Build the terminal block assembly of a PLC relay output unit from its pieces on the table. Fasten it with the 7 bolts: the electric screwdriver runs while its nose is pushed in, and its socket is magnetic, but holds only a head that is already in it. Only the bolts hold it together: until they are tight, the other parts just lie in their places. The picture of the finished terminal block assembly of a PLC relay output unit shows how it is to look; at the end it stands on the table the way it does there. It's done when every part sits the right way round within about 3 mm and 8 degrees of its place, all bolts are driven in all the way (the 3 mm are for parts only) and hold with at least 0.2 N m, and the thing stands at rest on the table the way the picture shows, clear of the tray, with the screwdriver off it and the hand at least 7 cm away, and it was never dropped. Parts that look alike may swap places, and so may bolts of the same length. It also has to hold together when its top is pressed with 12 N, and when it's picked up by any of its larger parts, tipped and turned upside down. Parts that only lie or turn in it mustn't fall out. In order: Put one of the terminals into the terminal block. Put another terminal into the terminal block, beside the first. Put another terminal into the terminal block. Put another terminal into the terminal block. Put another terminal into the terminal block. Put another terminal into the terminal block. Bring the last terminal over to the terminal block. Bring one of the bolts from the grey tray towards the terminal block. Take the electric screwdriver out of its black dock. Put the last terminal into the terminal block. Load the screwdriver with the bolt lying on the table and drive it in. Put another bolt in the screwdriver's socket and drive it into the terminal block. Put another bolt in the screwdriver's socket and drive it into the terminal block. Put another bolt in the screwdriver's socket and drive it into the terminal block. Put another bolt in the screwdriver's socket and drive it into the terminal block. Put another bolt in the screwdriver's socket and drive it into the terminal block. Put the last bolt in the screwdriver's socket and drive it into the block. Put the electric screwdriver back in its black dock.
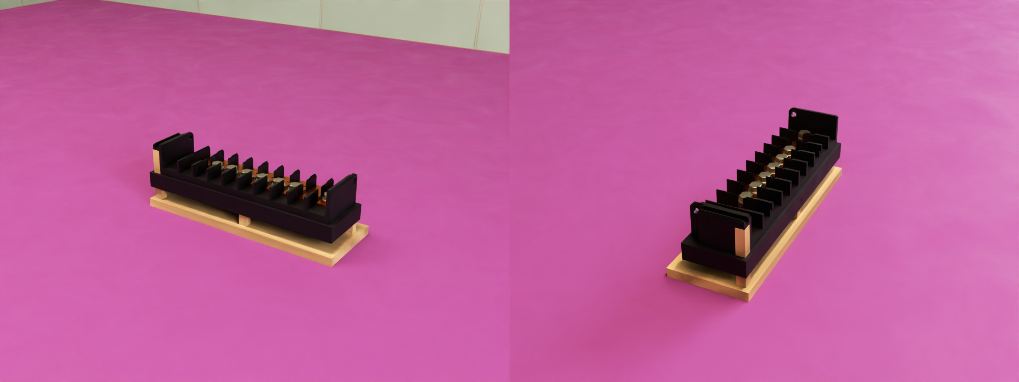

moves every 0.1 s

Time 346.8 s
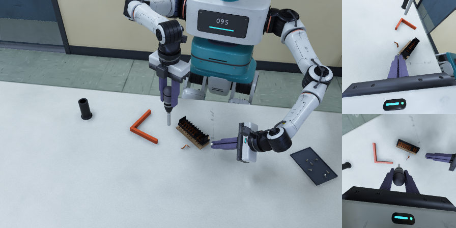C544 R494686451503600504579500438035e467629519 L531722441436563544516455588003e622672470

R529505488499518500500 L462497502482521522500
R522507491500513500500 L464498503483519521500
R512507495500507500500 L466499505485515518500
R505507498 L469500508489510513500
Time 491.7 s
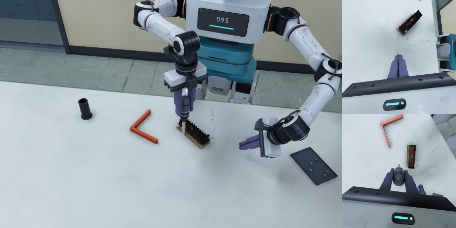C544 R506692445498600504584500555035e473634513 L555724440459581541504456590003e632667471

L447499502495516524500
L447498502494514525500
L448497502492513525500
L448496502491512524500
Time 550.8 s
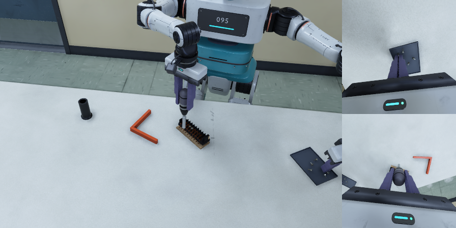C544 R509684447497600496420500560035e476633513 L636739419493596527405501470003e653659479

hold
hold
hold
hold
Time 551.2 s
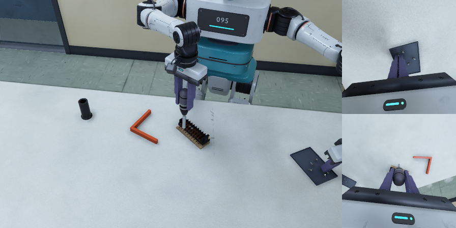C544 R509684447497600496420500560035e476633513 L636739419493596527405501470003e653659479

hold
hold
hold
hold
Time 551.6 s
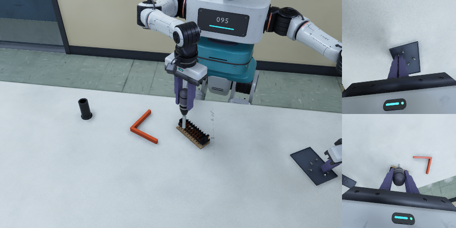C544 R509684447497600496420500560035e476633513 L636739419493596527405501470003e653659479

hold
hold
hold
hold
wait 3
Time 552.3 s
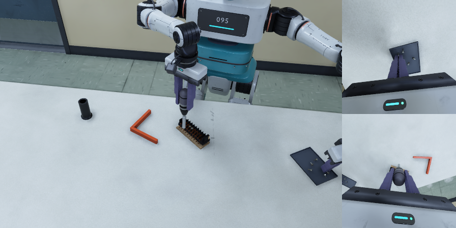C544 R509684447497600496420500560035e476633513 L636739419493596527405502470003e653659479

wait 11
R500500500 L500499500
R500503499 L500496500
R499506498 L499490499
R500507499 L498482498500501501500
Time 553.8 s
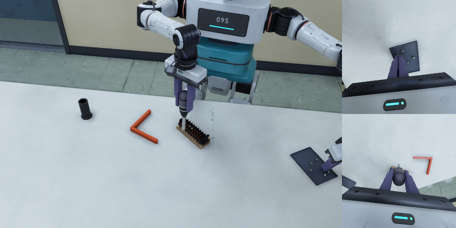C544 R509686446497600496420500560035e476634513 L636736419493596527404501470003e653658479

R500508500 L492478498501505503500
R500509500 L482479500501510506500
R499508499 L470484502501515509500
R500506500 L459490505500521513500
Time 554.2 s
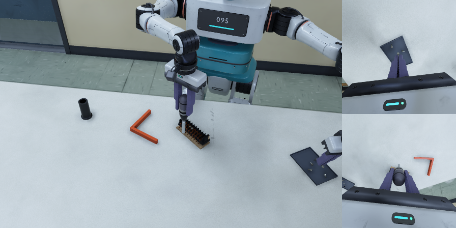C544 R509690446497600496420500560035e475636512 L628728419489595529401493484003e650656478

R500504500 L451494508500526517500
R500502500 L447496508499527519500
R500501501 L445498508498527520500
R500500501 L445500510496527521500
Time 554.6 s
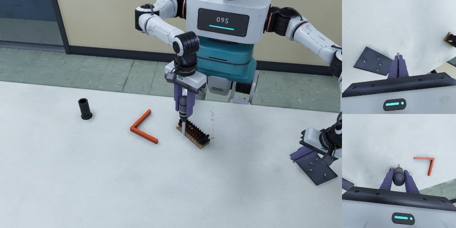C544 R509692446497600496420500560035e474637512 L603726423476591535409467525003e645658475

L446500511495527522500
L447498511494526522500e487507495
L447498511493525522500
L446500511492525523500
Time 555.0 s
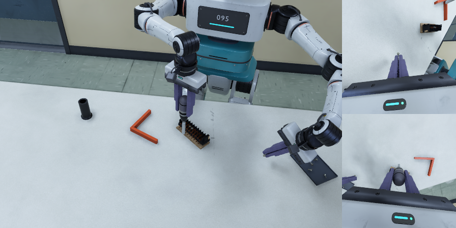C544 R509692446497600496420500560035e474636512 L575724430461583540448444564003e639662473

L446502510491524523500
L447499509490523523500
L447497508489523523500
L446498506488522524500
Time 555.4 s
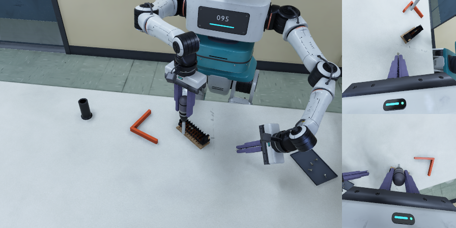C544 R509692446497600496420500560035e474636512 L552722435448573545496446584003e629668471

L446499506487520524500
L446499507486519525500
L446499508485519525500e470513499
L448499509485517524500
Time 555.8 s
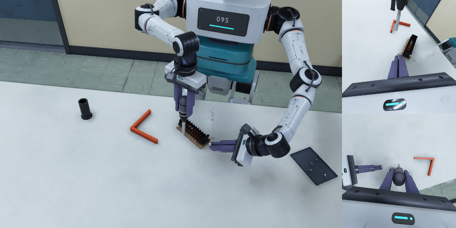C544 R509692446497600496420500560035e474637512 L529722440437561547538471588003e614674470

L451498510486514522500
L455496511488511518500
L462498512492507512500
L471499512496504507500
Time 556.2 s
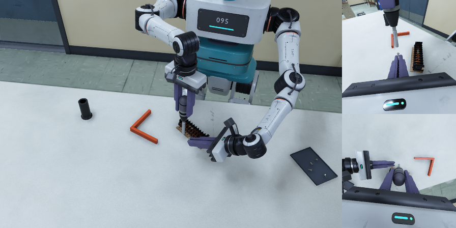C544 R509692446497600496420500560035e474637512 L511720446430553549555495583003e602678471

L481501510498501503500
L489501508499500501500
L495500505
L498499502
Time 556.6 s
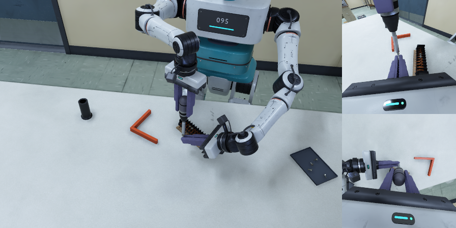C544 R509692446497600496420500560035e474637512 L507721449430552549556498583003e601679472

hold
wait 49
R500500500
R500501501
R499503501
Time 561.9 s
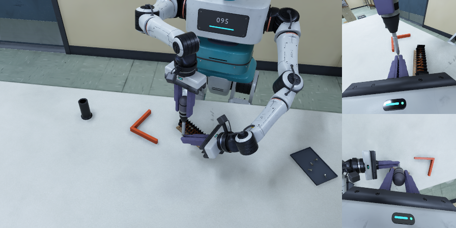C544 R509692446497600496420500560035e474637512 L507720449430552549556498583003e601679472

R499504501
R499503501500501500500
R499502501500502500500
R499502501500507500500
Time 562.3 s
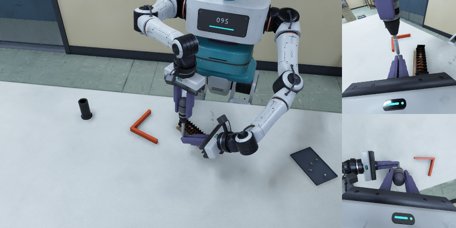C544 R508694447497600496421500561035e473638513 L507720449430552549556498583003e601679472

R500501500500518500500
R500500500501528500500
R500500501501531500500e501495501
R501500501500531501500
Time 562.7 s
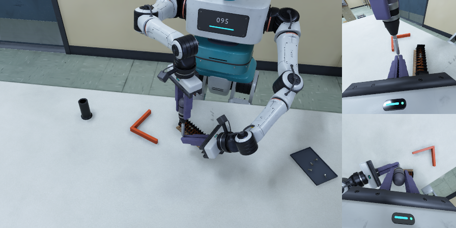C544 R508694446496600498448500585035e473637513 L507721449430552549556497583003e601679472

R501500501500531501500
R500501501500532500500
R500501501500532500500
R500500501500531500500
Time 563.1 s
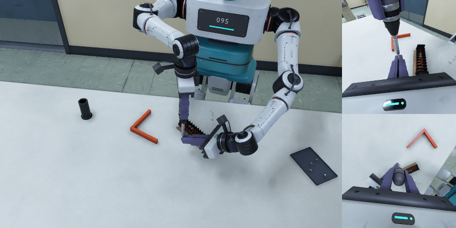C544 R507694445495600500494500600035e473636513 L507721449430552549556498583003e601679472

R501500501500531500500
R501501501500531500500
R500500501500532499500
R500500501500532499500
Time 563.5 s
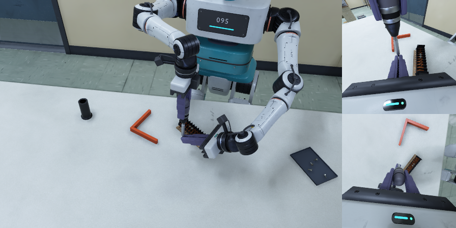C544 R507695445495600502542500591035e472636514 L507720449430552549556498583003e601679472

R500500500501531500500
R501500500501531500500
R501500500500532500500
R500499500500532500500
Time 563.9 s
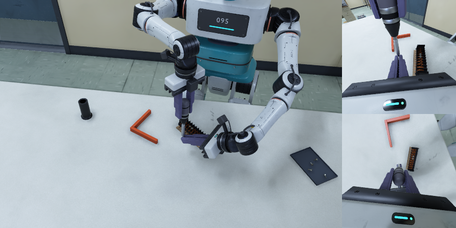C544 R506695445497600504580500561035e473635514 L507721449430552549556498583003e601679472

R500499500500531500500
R501499500500531500500
R500499500500530500500
R500499500500524500500
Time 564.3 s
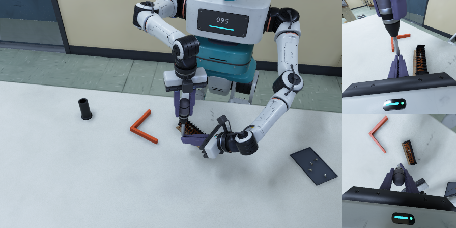C544 R505695446499600505597500523035e473634514 L507720449430552549556498583003e601679472

hold
R500499500500499500500
R500499500500489500500
R500499500500486500500
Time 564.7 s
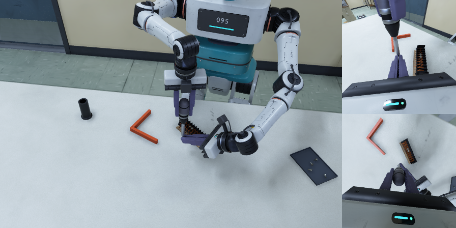C544 R505695446500600505599500511035e473634514 L507720449430552549556498583003e601679472

R500499500500491500500
hold
hold
hold
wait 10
